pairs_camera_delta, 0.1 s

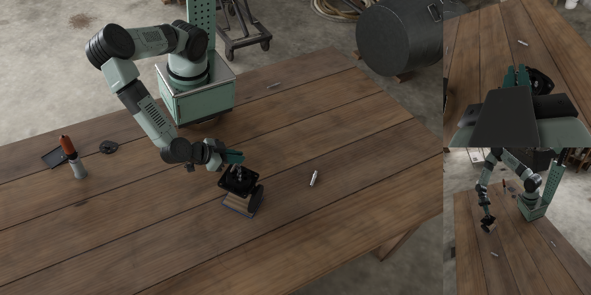R 55 31 1137, 82 10 56, 32 74 -60, 9. Camera 1113, 2 -64 -77

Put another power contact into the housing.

position x=-1 y=+0 z=+0 rotation rx=+0.5 ry=+0.8 rz=-0.6 grip=-9
